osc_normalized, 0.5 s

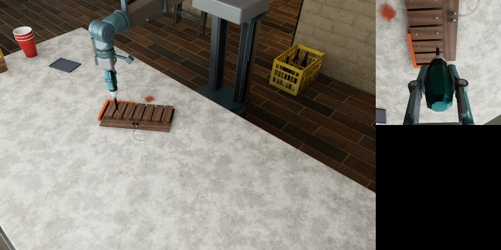R 924 157 188, 2 1 -100, 80 60 2, 33. Base. Camera 1465 1122 936, -52 -51 -68, -70 72 0

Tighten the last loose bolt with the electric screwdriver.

[0.001, 0.015, -0.060, -0.010, 0.011, 0.000, 0.69, 0.000, 0.000, 0.000]
